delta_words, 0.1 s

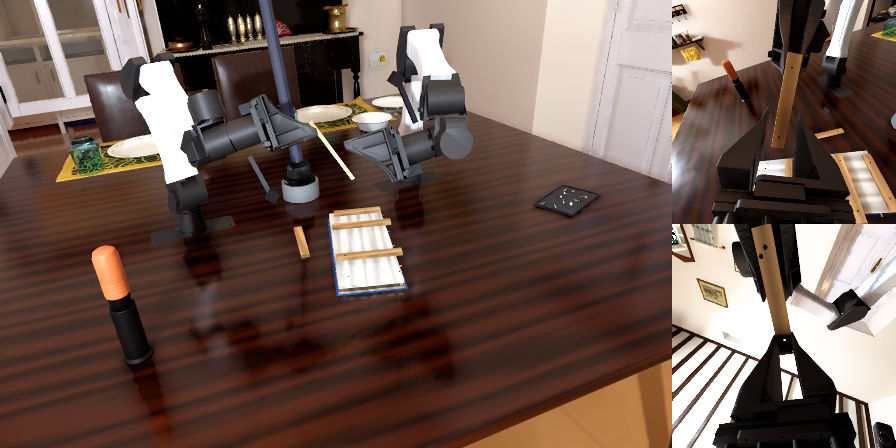R -65 271 898, 96 -25 9, 1 37 93, 18. L 6 292 886, -97 22 -9, 0 38 92, 35. Camera 542, -3 46 89, 100 7 0

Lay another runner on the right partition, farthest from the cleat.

R right 0 close 10 L left 2 tipaway 0
